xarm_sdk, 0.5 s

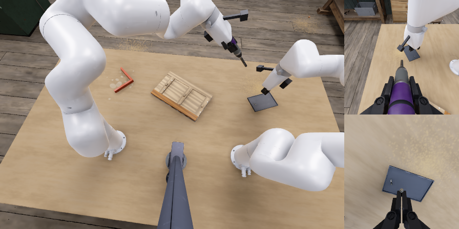R 407 -433 105, -3 -2 -100, 68 -73 0, 2. L 472 -181 314, 0 -74 -67, -100 0 0, 29. Camera -100 7 785, 41 5 -91, 12 -99 0
right.set_servo_cartesian([407.1, -432.8, 105.3, -179.7, 2.3, 42.8])
right.set_gripper_position(18)
left.set_servo_cartesian([472.3, -181.0, 313.9, -179.7, -48.0, -90.1])
left.set_gripper_position(279)

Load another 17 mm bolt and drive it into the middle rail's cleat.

right.set_servo_cartesian([421.6, -416.0, 118.6, -179.6, -11.4, 72.5])
right.set_gripper_position(1)
left.set_servo_cartesian([472.3, -180.8, 314.8, -179.7, -48.1, -90.2])
left.set_gripper_position(0)
